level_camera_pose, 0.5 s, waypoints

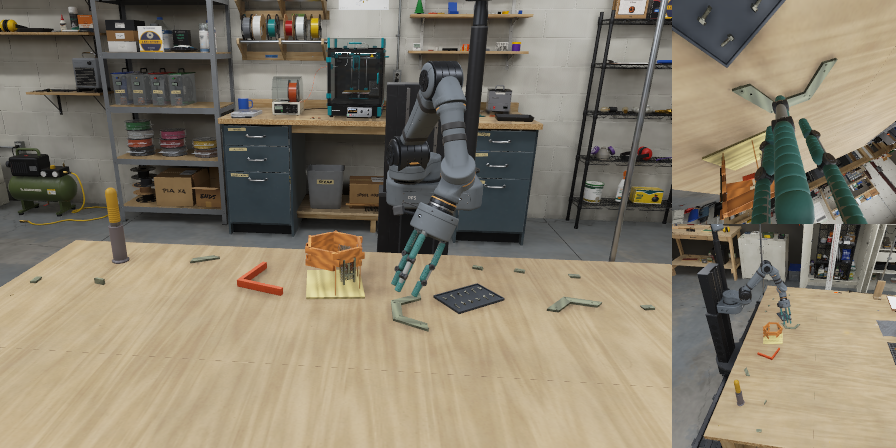R 166 539 1090, -41 89 -20, 48 3 -87, 49. Base. Camera 595, 0 33 94, 100 0 0
R541635522459589480548503413049 B500500500

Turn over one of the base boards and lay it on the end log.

R537635518474596488474481405049
